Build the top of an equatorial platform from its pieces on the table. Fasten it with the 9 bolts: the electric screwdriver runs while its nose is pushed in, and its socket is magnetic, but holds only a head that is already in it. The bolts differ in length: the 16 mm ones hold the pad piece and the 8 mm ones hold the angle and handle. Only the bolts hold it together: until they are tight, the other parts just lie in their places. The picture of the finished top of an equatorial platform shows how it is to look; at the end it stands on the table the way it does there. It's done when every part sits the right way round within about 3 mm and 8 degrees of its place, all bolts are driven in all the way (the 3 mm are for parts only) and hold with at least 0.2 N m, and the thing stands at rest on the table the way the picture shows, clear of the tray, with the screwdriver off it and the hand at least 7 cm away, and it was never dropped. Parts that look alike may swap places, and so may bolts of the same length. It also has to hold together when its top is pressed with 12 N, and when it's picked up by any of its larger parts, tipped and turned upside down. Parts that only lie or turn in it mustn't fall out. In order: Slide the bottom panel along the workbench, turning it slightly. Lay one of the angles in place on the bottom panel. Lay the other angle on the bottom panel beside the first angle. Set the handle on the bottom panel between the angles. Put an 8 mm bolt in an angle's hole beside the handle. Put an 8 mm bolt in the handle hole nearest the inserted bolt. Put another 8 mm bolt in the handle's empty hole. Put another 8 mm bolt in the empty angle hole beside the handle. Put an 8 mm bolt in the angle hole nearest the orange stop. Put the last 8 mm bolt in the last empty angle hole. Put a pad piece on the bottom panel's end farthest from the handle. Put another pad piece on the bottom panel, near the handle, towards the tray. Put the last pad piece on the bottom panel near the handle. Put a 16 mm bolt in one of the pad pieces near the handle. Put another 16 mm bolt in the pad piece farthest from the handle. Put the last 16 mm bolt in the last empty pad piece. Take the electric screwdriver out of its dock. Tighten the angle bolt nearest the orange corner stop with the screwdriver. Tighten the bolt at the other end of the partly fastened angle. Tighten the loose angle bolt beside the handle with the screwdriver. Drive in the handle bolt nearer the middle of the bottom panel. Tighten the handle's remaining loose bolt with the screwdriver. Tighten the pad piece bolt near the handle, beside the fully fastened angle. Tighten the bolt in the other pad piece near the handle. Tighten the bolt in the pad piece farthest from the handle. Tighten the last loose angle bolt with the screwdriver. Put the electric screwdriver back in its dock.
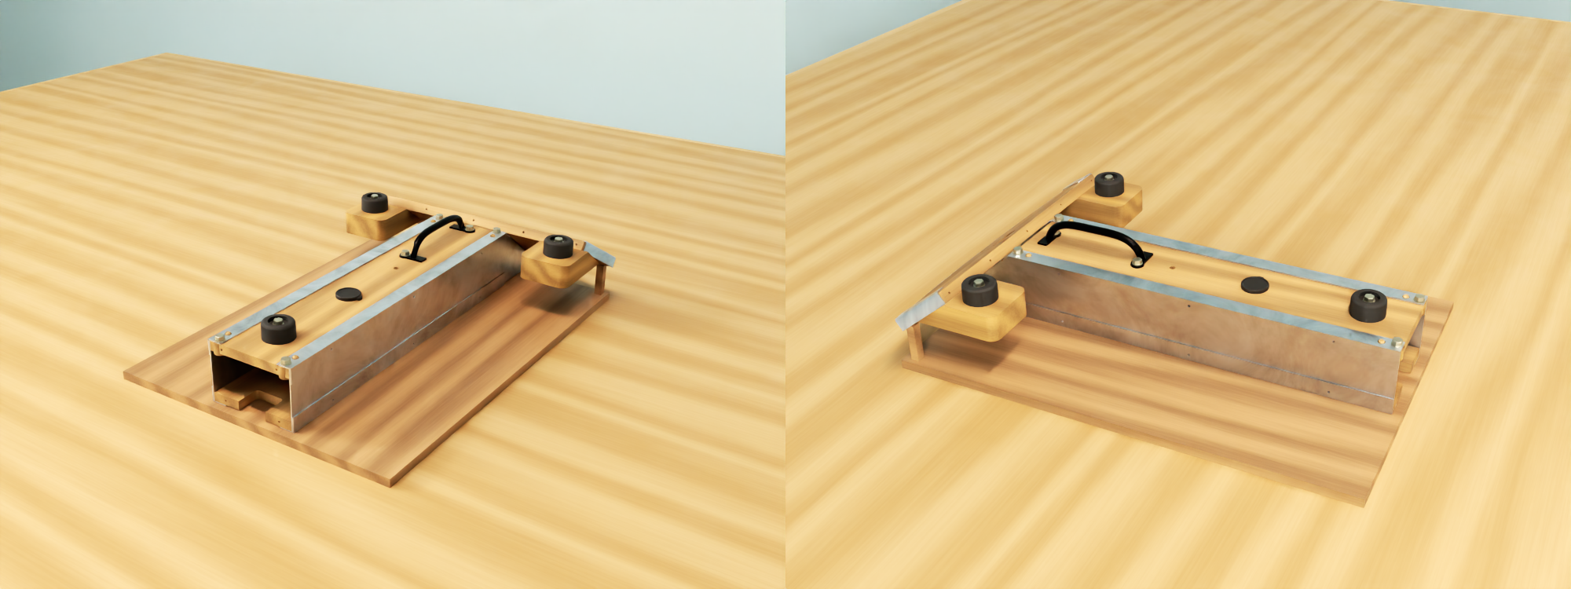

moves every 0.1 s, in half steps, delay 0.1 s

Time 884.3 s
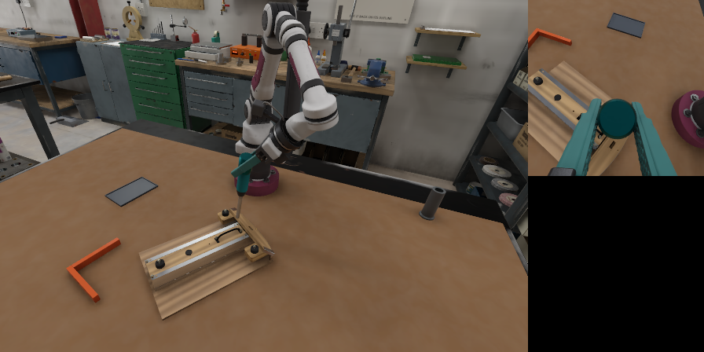C533 R488588392438571533538490592034

R466484466501502468500
R467498456499504465500
R465510455499502465500
R465526464500502470500
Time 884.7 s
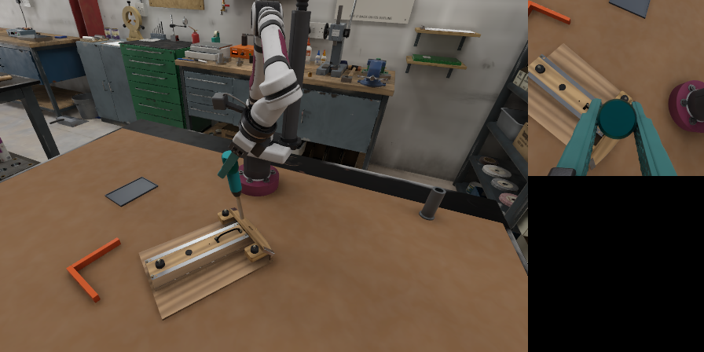C533 R481586385459584535537480591034

R466536477498502473500
R474540489500500480500
R481536494499500487500
R490528498
